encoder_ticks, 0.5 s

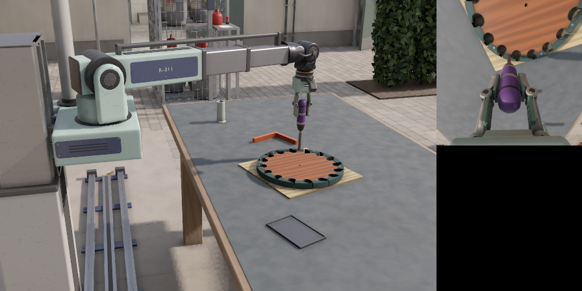R joints -18 89 149 149 1 -89 109, 768 238 183, 0 2 -100, -100 1 0, 32. Torso joints 695. Base. Camera 83 -1375 728, 21 91 -37, 97 -22 -1
1841,3059,149,149,2061,1038,3283,32,695,0,0,2048

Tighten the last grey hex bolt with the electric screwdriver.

1840,3055,149,149,2060,1040,3283,22,695,0,0,2048
